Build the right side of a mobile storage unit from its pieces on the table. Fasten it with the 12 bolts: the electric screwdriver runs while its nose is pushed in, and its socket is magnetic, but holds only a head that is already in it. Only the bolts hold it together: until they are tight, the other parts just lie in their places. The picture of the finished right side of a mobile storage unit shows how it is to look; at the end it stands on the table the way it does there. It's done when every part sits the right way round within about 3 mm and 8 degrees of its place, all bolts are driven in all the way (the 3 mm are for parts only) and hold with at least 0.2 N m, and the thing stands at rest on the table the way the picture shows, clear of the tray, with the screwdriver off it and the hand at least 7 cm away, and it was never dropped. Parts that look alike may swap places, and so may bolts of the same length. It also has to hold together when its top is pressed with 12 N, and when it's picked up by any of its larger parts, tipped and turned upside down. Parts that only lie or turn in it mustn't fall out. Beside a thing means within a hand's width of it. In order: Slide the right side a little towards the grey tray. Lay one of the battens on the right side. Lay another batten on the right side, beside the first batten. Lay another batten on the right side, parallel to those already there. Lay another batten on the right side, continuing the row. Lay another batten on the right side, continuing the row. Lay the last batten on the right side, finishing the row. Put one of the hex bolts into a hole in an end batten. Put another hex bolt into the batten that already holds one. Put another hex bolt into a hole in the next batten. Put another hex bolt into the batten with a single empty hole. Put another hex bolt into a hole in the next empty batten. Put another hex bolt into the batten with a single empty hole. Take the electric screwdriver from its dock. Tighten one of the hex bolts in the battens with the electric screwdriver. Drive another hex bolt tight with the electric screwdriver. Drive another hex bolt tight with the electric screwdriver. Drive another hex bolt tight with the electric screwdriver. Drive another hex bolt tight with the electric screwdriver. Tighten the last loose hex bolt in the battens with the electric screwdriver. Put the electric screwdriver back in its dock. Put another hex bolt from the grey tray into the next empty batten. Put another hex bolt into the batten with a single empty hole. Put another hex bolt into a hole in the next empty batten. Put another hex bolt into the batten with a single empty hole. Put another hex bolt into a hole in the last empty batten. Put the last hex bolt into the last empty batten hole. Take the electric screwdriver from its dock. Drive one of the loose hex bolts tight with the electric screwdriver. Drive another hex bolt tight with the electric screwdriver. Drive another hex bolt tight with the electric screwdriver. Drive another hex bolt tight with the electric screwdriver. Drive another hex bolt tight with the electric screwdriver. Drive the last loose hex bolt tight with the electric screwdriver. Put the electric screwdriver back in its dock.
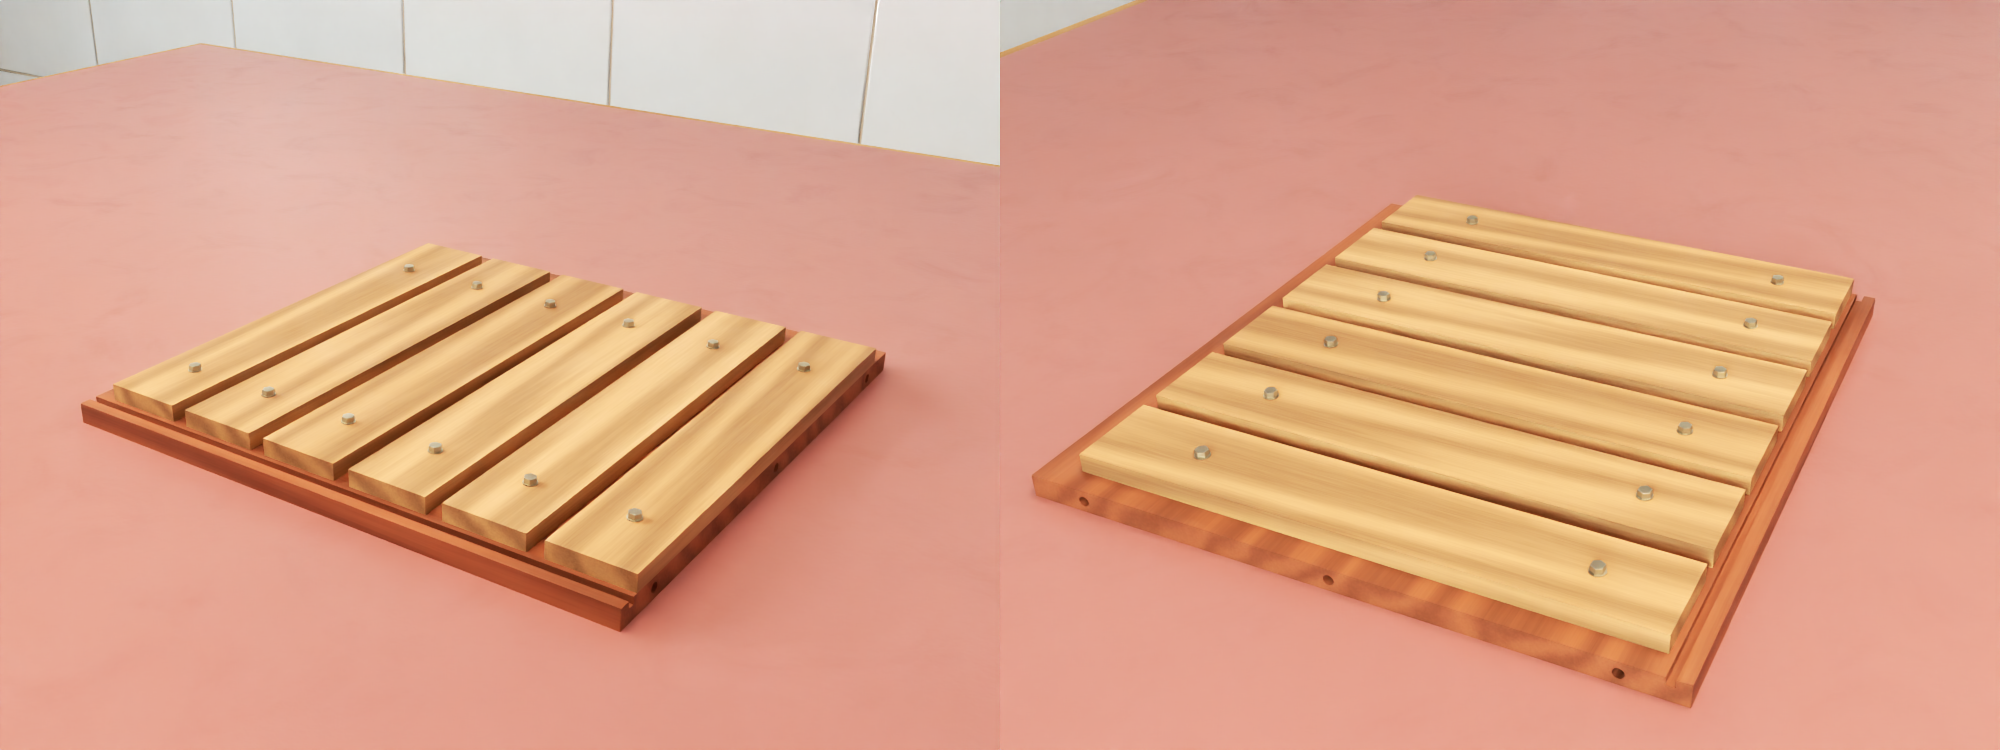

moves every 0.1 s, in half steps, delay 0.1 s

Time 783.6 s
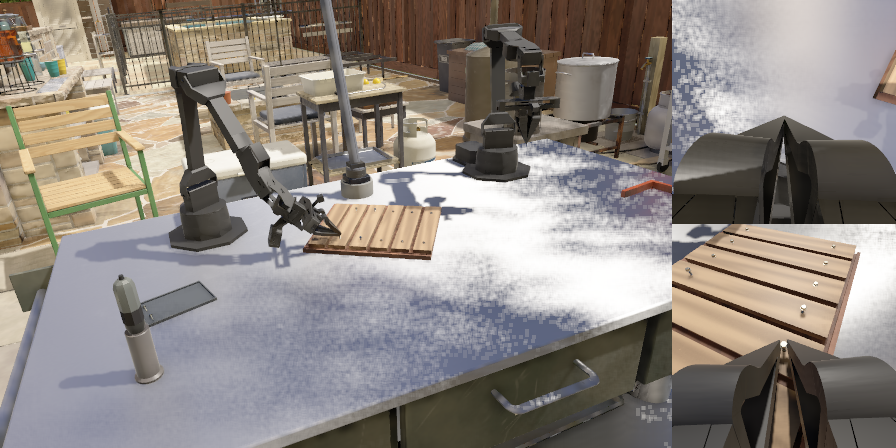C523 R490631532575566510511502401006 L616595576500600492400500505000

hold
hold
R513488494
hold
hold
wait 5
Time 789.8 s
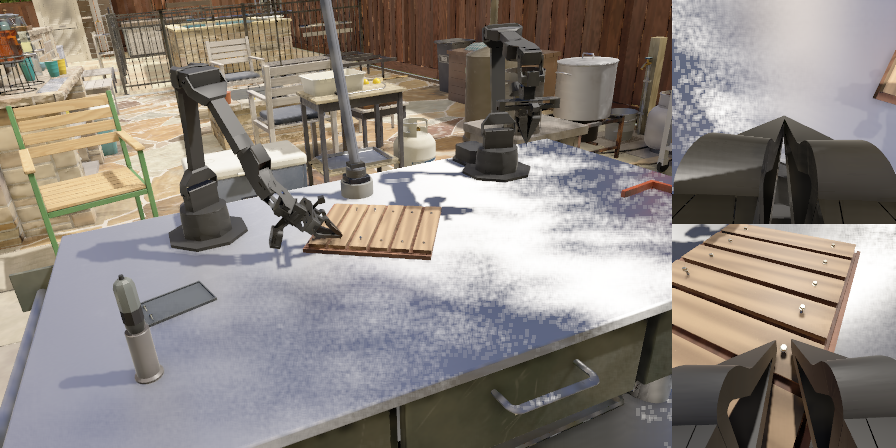C523 R491631531575566510511502401013 L616595576500600492400500505000

R508488496
R508482496497498497500
R504474495
R496462492499502496500
R487450483504508495500
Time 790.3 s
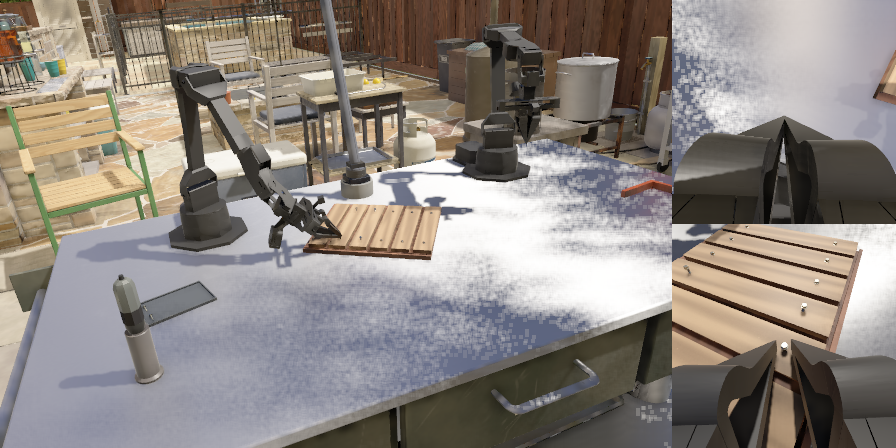C523 R491631532574566511512502401013 L616595576500600492400500505000

R472450471514522497500
R460458458525538501500
R449470446537554503500
R446478438545564504500
R440482432551570501500
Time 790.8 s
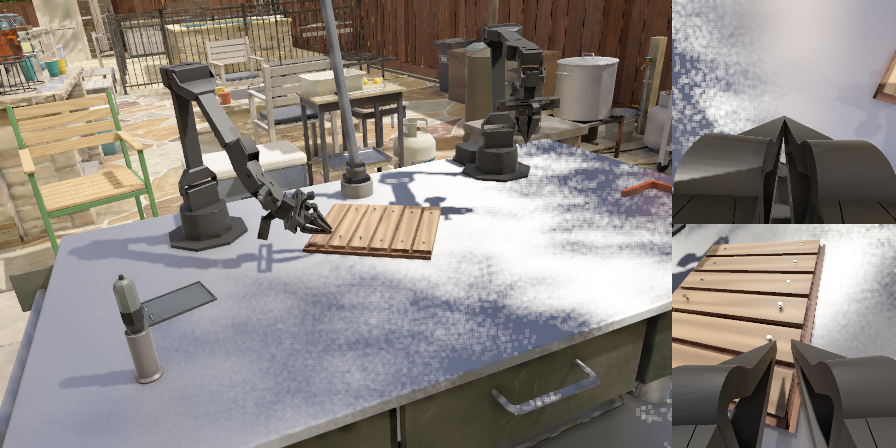C523 R484625525575566505489519402013 L616595576500600492400500505000

R438482429551574499500
R435482428550574497500
R432482429548576496500
R429484430549576494500
R428484429549576494500
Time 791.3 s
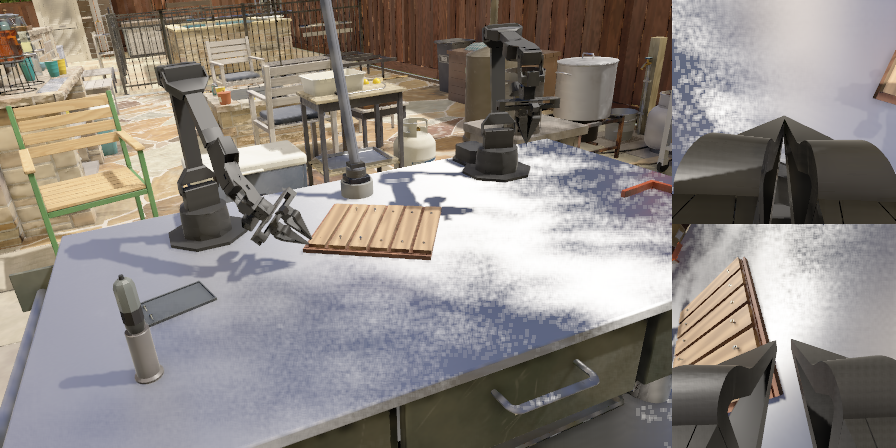C523 R472624512573567491445551434013 L616595576500600492400500505000

R426484429548576492500
R424480428545576488500
R424476426543578488500
R423474426541578485500
R421476425540578484500
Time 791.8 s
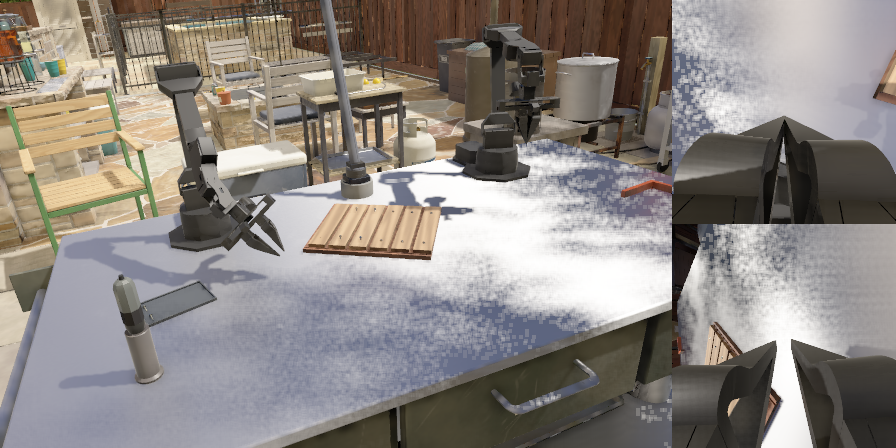C523 R456624499568570478427569494013 L616595576500600492400500505000

R419478424538578482500
R415482429538578482500
R412486432539578480500
R411490434540578478500
R410492436540578478500
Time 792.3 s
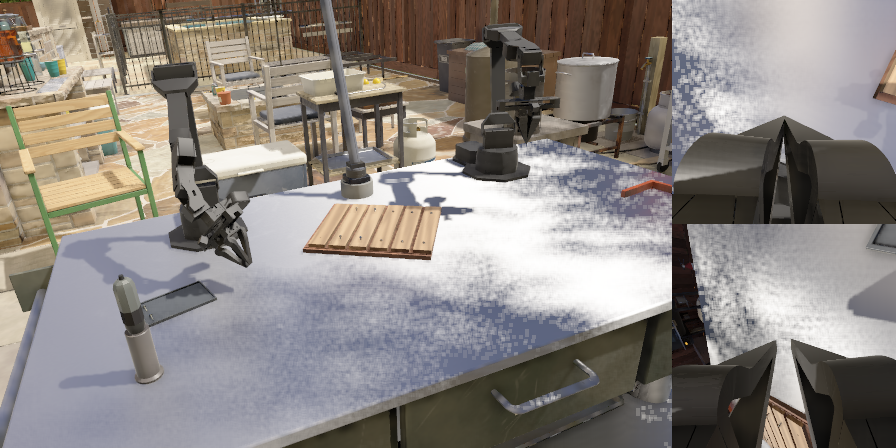C523 R442623489561572466445569547013 L616595576500600492400500505000

R410492438538578476500
R407494439538578476500
R406496443537578473500
R404496447535578472500
R405496451535578472500
